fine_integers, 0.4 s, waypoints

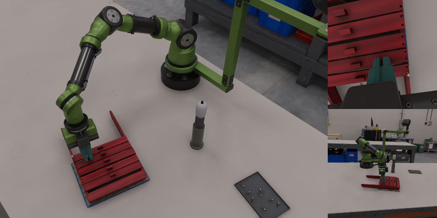R 533 124 62, 3 14 -99, 97 -25 0, 5. Camera 744 731 910, -45 -51 -73, -75 67 0
53268,12389,6205,-24123,-18625,-1647,459

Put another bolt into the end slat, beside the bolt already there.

53223,12199,7895,-24118,-18626,-1638,10
